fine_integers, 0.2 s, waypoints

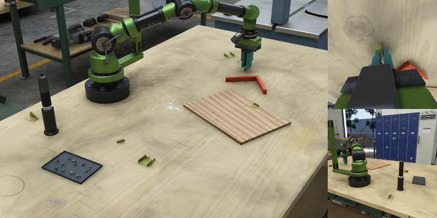R 335 491 787, 0 0 -100, 100 -1 0, 12. Camera 1064 -1059 1503, -53 70 -48, 80 59 -2
33470,49073,78733,-22292,-22095,-45,1224

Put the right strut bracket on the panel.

33352,49234,77333,-22347,-22087,38,1224
